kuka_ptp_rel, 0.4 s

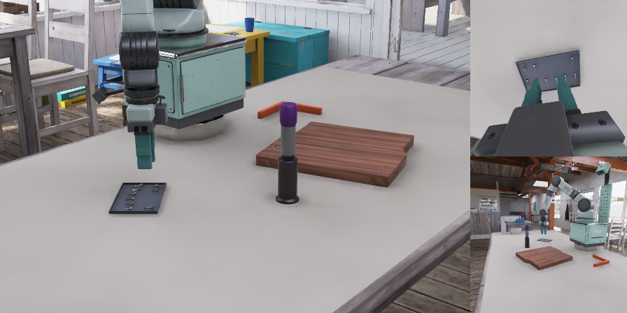R joints 58 47 6 113 -12 21 -82, 262 -380 88, 0 0 -100, 63 -78 -1, 30. Camera 1287 -1265 583, -62 70 -34, 75 66 -1

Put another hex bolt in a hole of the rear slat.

PTP_REL {A1 -3.76, A2 -0.46, A3 -3.19, A4 0.38, A5 -0.84, A6 0.02, A7 2.38}
GRIP(21.1)
